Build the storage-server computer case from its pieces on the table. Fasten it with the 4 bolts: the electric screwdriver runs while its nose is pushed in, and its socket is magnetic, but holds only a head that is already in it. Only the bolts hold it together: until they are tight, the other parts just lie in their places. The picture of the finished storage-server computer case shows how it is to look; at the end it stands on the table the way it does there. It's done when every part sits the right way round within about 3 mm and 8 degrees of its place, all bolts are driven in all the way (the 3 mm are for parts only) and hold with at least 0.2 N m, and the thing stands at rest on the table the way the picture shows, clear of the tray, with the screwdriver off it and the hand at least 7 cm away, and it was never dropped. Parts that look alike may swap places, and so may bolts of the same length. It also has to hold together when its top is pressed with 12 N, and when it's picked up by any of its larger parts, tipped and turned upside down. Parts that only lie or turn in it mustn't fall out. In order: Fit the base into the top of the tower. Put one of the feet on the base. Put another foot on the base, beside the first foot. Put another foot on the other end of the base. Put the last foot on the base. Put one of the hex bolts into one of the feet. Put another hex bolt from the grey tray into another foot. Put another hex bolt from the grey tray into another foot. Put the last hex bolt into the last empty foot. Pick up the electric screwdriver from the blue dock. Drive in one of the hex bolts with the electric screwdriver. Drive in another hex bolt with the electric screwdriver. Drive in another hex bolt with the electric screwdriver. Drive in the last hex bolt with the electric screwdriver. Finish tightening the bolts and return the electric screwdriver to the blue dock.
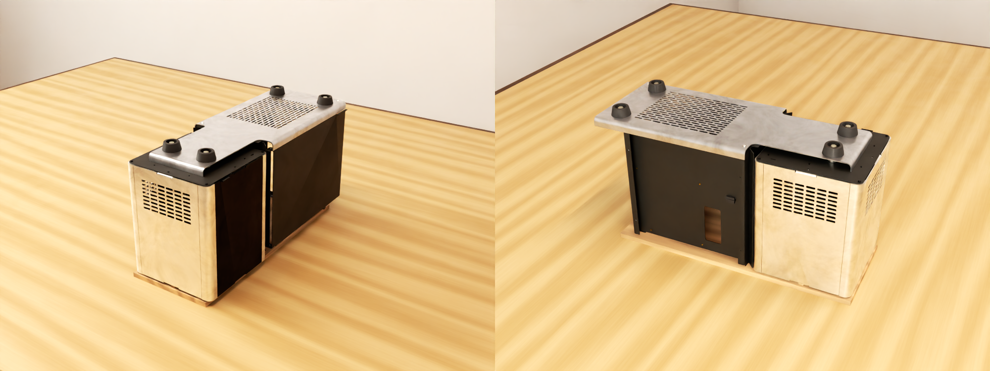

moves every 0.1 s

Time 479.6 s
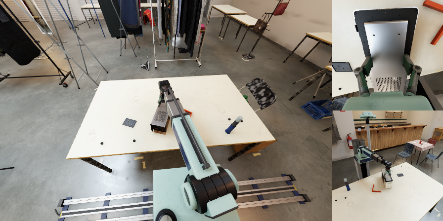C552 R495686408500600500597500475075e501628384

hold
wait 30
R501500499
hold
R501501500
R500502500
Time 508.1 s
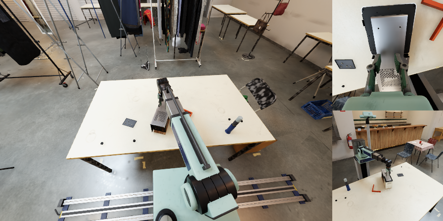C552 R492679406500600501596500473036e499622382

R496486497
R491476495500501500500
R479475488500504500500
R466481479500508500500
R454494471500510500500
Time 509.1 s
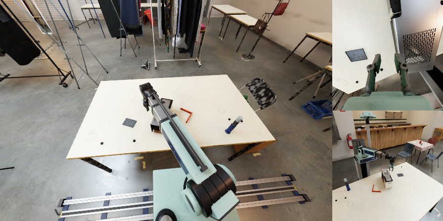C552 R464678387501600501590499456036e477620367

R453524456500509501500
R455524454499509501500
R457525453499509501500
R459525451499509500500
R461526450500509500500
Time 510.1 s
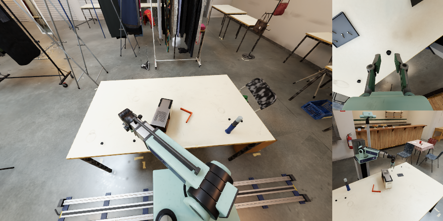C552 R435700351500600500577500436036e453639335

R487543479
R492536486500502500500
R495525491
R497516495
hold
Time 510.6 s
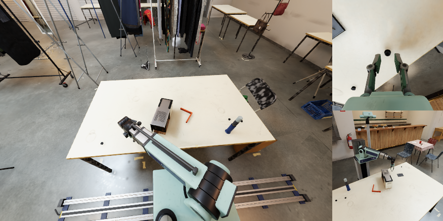C552 R431713345500600500574500433036e449650330

hold
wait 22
R500501500
R500503500
R500505500
R500510500
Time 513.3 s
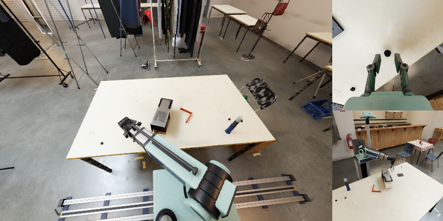C552 R431715345500600500574500433036e449652330

R500514500
R501517500
R501517500
R501514500
R500509501
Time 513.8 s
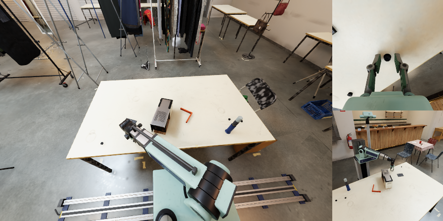C552 R431720345500600500574500433036e449657330

hold
hold
hold
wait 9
R500500500500501500478
hold
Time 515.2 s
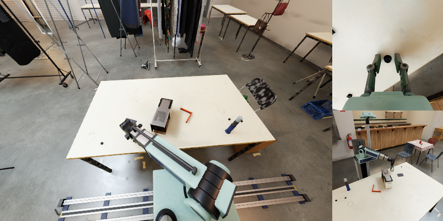C552 R431722345500600500574500433034e449658330

hold
hold
R500501500
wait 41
R500497500
R501492500
R501478501
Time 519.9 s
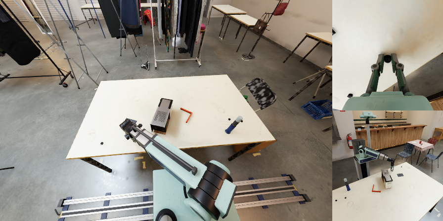C552 R431721345500600500574500433019e449657330

R500462501
R500451501
R500448501
R500456501
R500469501
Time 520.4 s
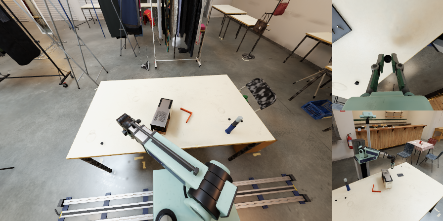C552 R431704346500600500574500433019e450643330

R500482500
R500491500
hold
hold
hold
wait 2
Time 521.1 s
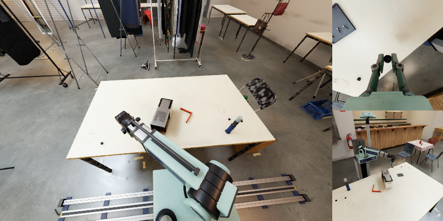C552 R431699346500600500574500433019e450639330

hold
B500495500
B500482500
B500467500
B500458500
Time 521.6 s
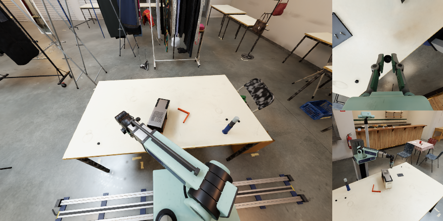C551 R434696348500600500574500433019e450636332

R501500500500500501500 B500460500
B500473500
hold
hold
hold
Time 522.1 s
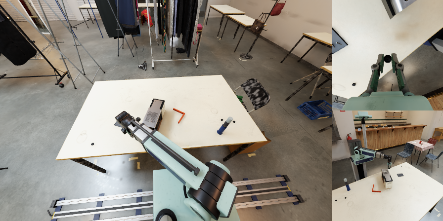C551 R437700350500600500575500434019e456639334

hold
hold
hold
hold
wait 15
R500497500
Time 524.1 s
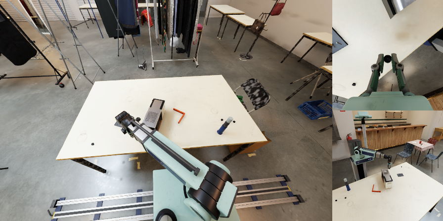C551 R437700350500600500575500434019e456639334

R501493501500501500500
R504484502500504500500
R507474503500509500500
R509468504500518500500
R511467504500527500500
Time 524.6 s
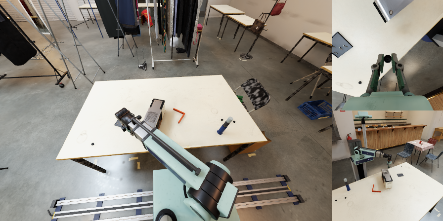C551 R439692351499600500566500425019e458634335

R513470505500533500500
R515474506500537499500
R518477507500538499500
R521479508500538499500
R524480509500538500500
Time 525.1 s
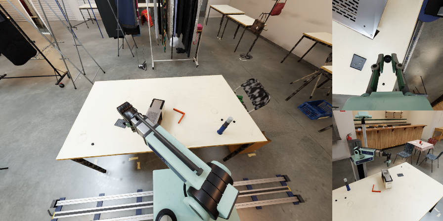C551 R445682353500600500522500402019e463625337

R526481510500538500500
R527482510500538500500
R527482510500538499500
R527483510500538499500
R528483509500538499500
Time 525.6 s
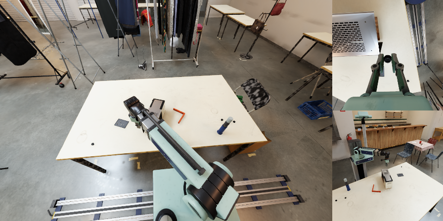C551 R456675358500600500470500405019e472619340

R529484509501538500500
R530486508501538500500
R529487507500538499500
R528489506500538499500
R526493506500538499500
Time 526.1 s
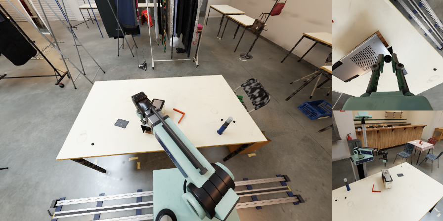C551 R467669361500600500426500432019e482614342

R525496505500538500500
R522500504500538500500
R519504503500538500500
R515510503500535499500
R513515503500532499500
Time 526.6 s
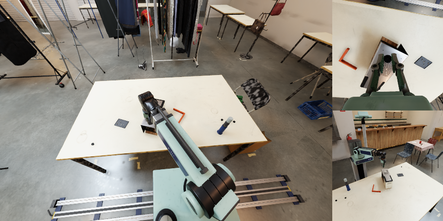C551 R475670363500600500403500477019e489615343

R511520502500524499500
R509521501501515500500
R506517501
R504511501500503500500
hold
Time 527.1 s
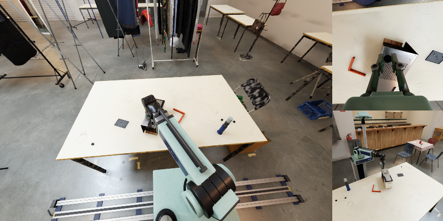C551 R478677363500600501400500494019e492620343

hold
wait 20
R500501500
R500502499
R500504499
R500508499
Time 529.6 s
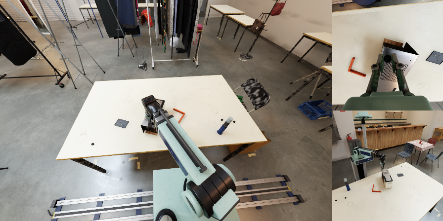C551 R478678363500600500400500494019e492621343

R500511499
R500512500501500500500
R500510500
R500507501
hold
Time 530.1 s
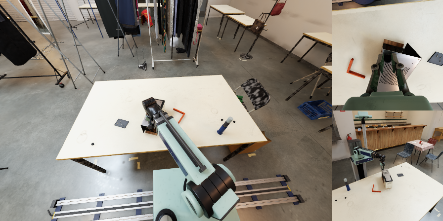C551 R478682363500600501400500494019e492624342

hold
R500501500500500500514
hold
hold
hold
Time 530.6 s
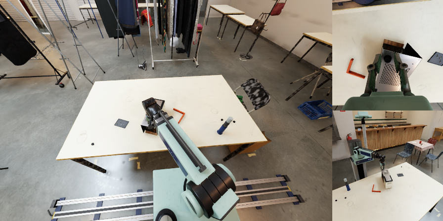C551 R478682363500600501400500494034e492625342

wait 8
R500499500
R500498501
R499495502
R499492503
R499490504
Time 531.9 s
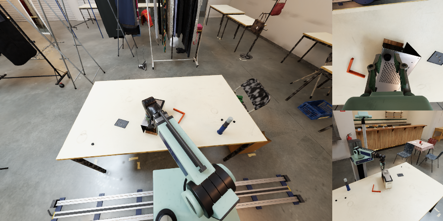C551 R478681364500600501400500494034e492624343

R500492503
R500494503
hold
hold
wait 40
R500499500
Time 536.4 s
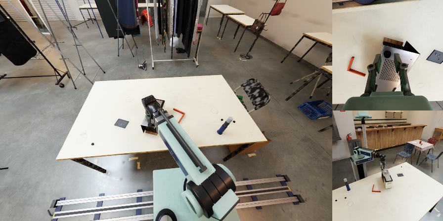C551 R478679365500600501400500494034e492622344

R500496499500500500505
R496488499
R491477498500498500500
R479472496501493500496
R465473493501487500500
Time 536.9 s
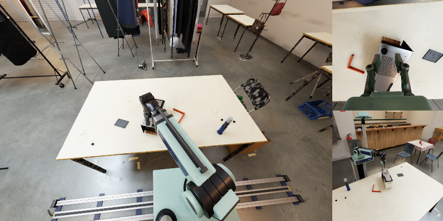C551 R474672364500600502400500490036e489617343

R451483490502482500500
R443495488502480501500
R439506488502479501500
R438513488502479501500
R437517488502479501500
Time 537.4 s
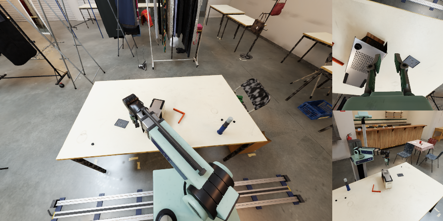C551 R452671359499600504407501464036e472615340

R437519488502479502500
R437518487502479502500
R438518488502480502500
R438517488502480502500
R438517488502480502500
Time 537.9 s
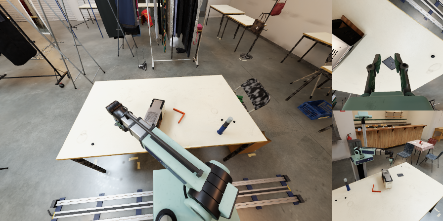C551 R427678354496600507421501439036e451621336

R438517488502479502500
R438516488501479502500
R437516489501479503500
R437517489501479503500
R436518490501480503500
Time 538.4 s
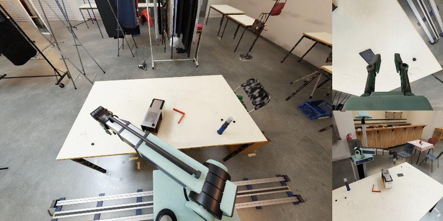C551 R402685349491599507441501419036e431627333

R437518489501480503500
R436519490501480503500
R436519489501479503500
R435520490501479503500
R436520489501479503500
